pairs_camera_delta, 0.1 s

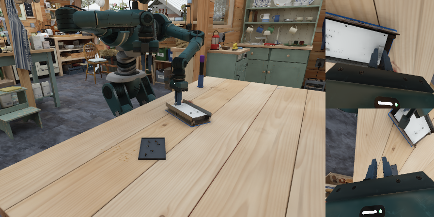R -72 -181 979, 0 93 36, 100 2 -6, 16. L 83 -33 1169, -1 93 36, -48 -31 82, 11. Base. Camera 436, 0 -93 -36

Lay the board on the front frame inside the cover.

L: position x=+0 y=+2 z=+1 rotation rx=-0.1 ry=+0.0 rz=-0.1 grip=-11
